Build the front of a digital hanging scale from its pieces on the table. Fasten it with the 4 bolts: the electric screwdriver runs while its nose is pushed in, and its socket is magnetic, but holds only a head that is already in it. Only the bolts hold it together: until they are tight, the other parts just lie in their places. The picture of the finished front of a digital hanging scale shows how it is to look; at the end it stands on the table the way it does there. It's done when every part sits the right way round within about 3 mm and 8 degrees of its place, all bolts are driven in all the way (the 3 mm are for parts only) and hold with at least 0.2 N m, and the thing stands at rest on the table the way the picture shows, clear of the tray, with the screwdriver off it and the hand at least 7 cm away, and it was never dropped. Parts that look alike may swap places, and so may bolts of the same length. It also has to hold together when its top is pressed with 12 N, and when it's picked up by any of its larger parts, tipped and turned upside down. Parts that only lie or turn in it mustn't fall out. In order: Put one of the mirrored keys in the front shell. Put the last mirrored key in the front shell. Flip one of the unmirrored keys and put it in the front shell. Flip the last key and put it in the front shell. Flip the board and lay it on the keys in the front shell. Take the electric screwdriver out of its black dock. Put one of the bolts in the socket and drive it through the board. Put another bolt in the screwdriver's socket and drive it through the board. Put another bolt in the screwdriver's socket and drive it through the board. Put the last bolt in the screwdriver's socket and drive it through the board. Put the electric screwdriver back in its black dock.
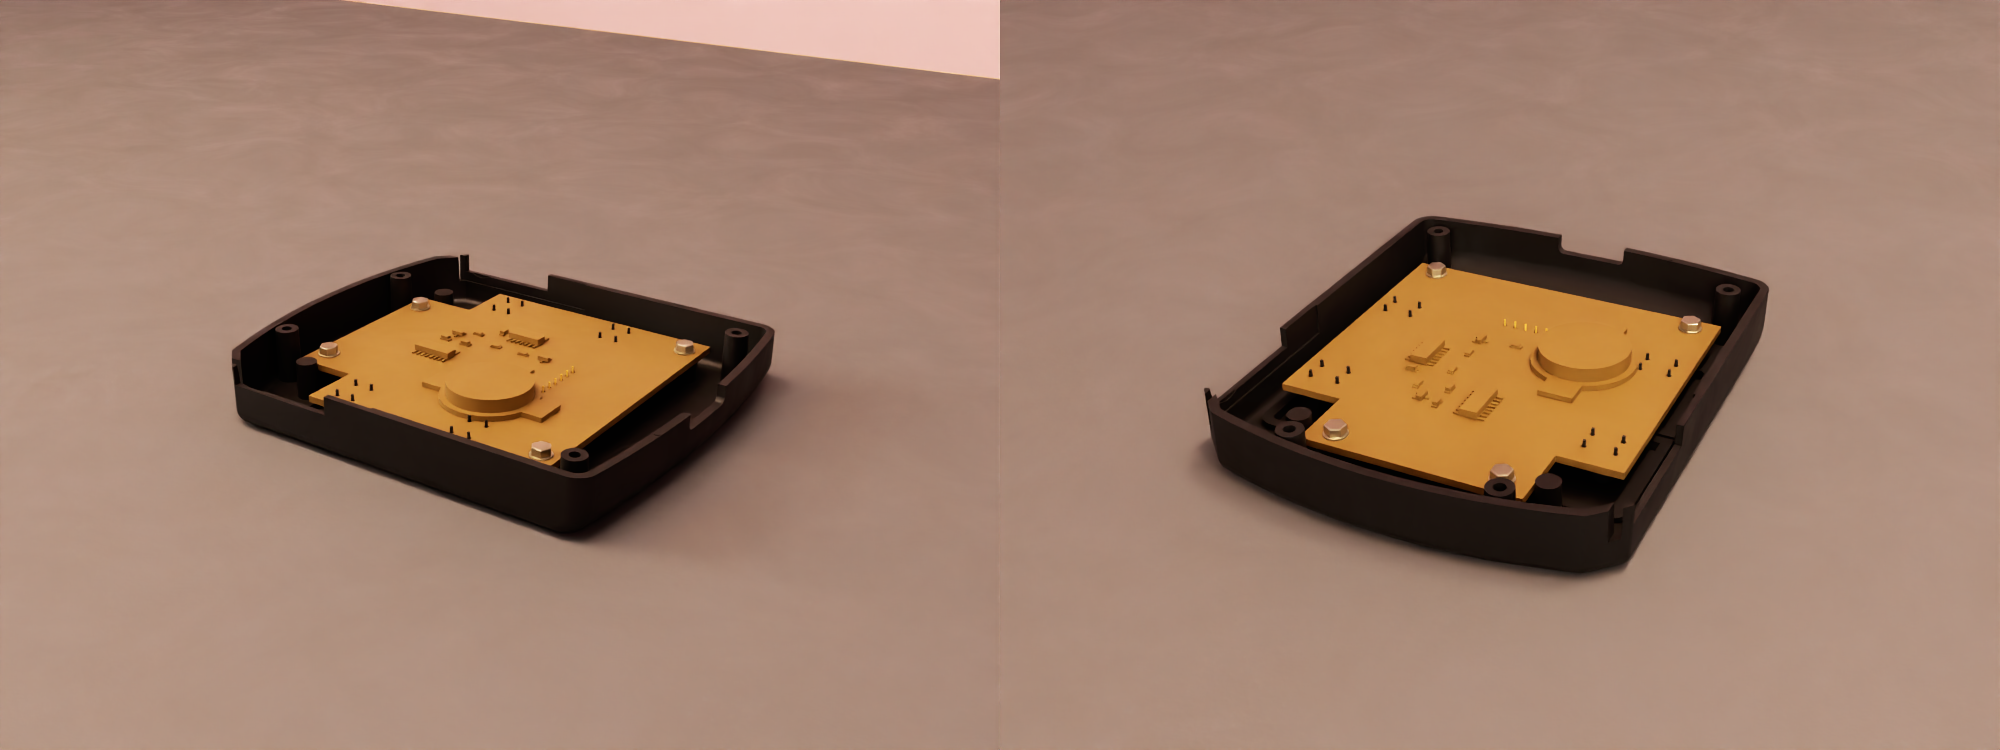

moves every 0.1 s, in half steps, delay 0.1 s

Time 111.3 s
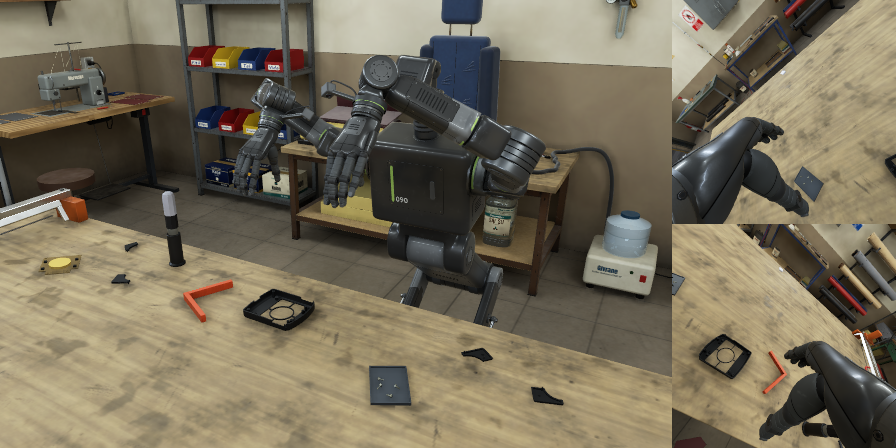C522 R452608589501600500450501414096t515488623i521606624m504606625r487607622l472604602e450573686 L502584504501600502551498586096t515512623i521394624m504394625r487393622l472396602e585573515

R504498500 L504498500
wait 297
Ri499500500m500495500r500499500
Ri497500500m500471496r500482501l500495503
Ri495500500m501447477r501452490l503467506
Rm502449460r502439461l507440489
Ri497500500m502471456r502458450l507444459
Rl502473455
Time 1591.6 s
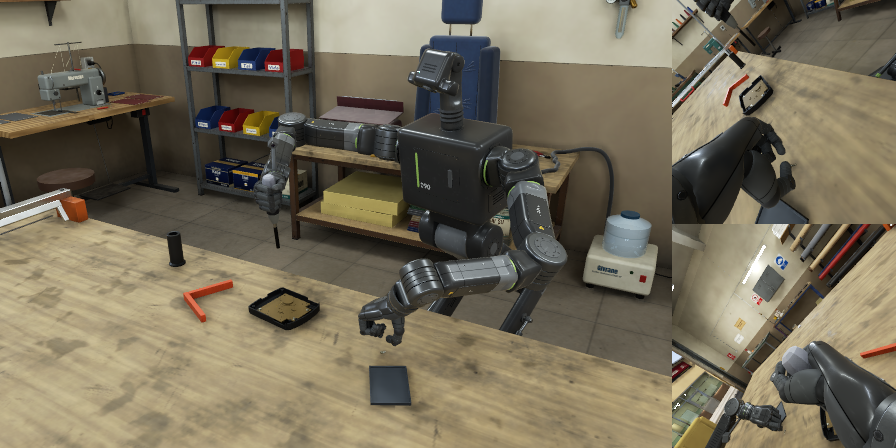C522 R465614578564499423423498436000t535564603i520537568m505536569r491531565l479530563e465602705 L521671506503600501572499431004t518466606i519439608m506456574r490460566l478461559e605632517

L504480498508436499500
L504480498508436499500
L506482500508436499500
Rm500508490 L504480500510436501500
L504480500510438501500
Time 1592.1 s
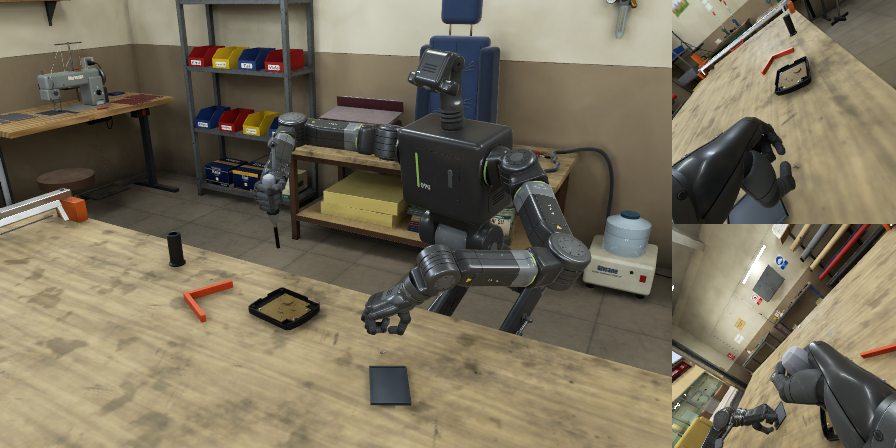C522 R465614578564499423423498436000t535564603i520537568m505536569r491531565l479530563e465602705 L522667505502599510597500476004t518466606i519439608m506456574r490460566l478461559e617632516

L504480500510438501500e536486498
L506480500508436501500
L506480502508436503500
L508486505508436503500
Rl498511484 L508490505508436505500
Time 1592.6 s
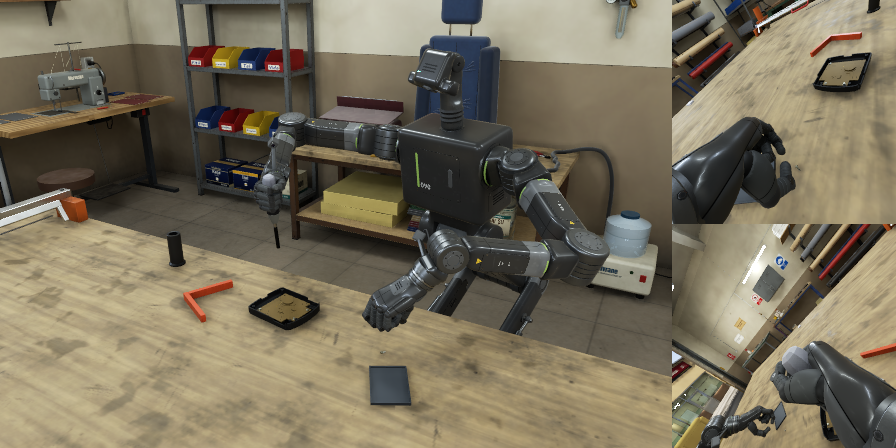C522 R465614578564499423423498436000t535564603i520537568m505536569r491531565l479530563e465602705 L523662505494598516596501528004t518466606i519439608m506456574r490460566l478461559e626629516

L510496503508436505500
L510502503508436505500
Rl499511484 L508510505508436505500
L506512506508436507500
L506514504506436506500
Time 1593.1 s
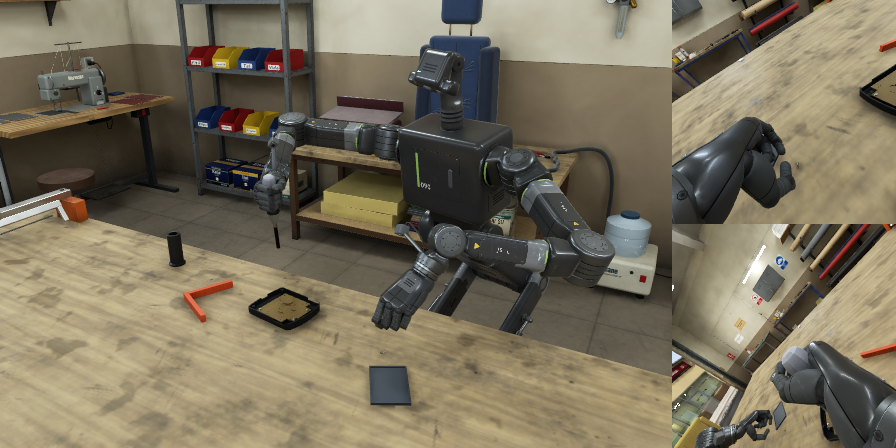C522 R465614578564499423423498436000t535564603i520537568m505536569r491531565l478530563e465602705 L525663506482597516569500573004t518466606i519439608m506456574r490460566l478461559e629631517

L506514504506436506500
L504514506505436508500e466524506
L504514506503436508500
L506514506503436508500
L504514504503436508500
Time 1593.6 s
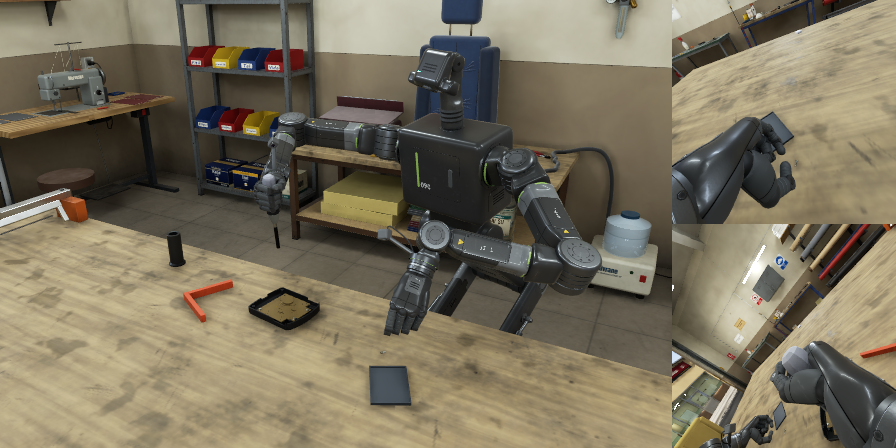C522 R465614578564499423423498436000t535564603i520537568m505536569r491531565l479530563e465602705 L525666507469595508523499597004t518466606i519439608m506456574r490460566l478461559e623637518

L504516504503436508500
Ri501509489 L502516504501436508500e439530514
L502518504499438508500
L502518504500444506500
L502518504500454504500
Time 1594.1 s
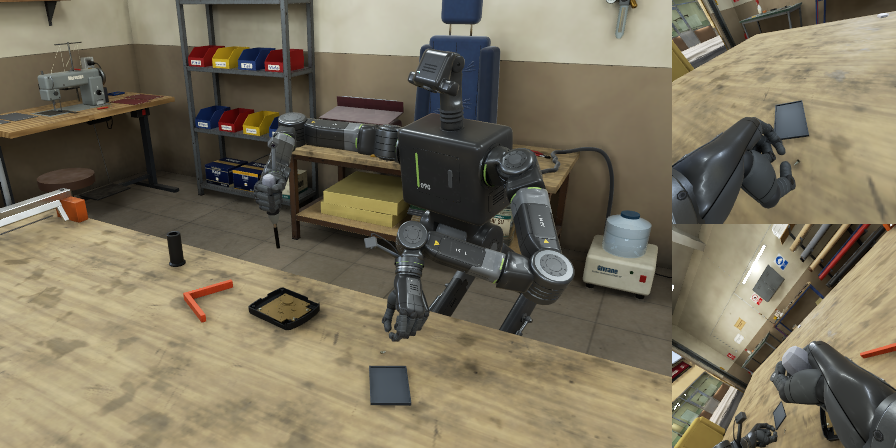C522 R465614578564499423423498436000t535564603i520537569m505536569r491531565l479530563e465602705 L526670507462592491470497596004t518466606i519439608m506456574r490460566l478461559e610645522

L502516504500468504500
Rl500511484 L502514502500480502500
hold
L502500500
hold
